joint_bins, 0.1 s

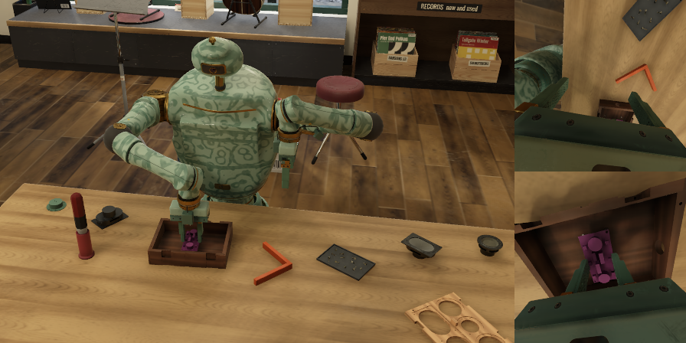R joints 114 8 -101 78 -113 98 -146, 578 -2 45, 0 1 -100, -9 100 1, 41. L joints 128 61 -81 119 -120 138 100, 447 271 222, 0 0 -100, 100 0 0, 110. Torso joints 153. Base. Camera 1930 417 1089, -85 -14 -50, -16 99 1

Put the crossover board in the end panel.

126 128 127 128 127 126 129 72 128 128 128 128 128 128 128 255 128 128 128 128
